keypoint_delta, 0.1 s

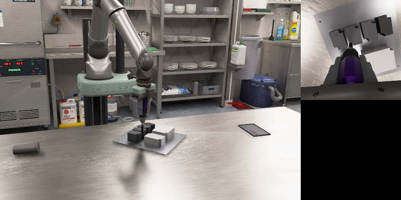R -25 445 1308, -2 100 5, 63 -2 77, 31. Base. Camera 595, 0 29 96, 100 -2 0

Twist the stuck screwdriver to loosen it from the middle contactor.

R501492499505501509492501494 B500500500
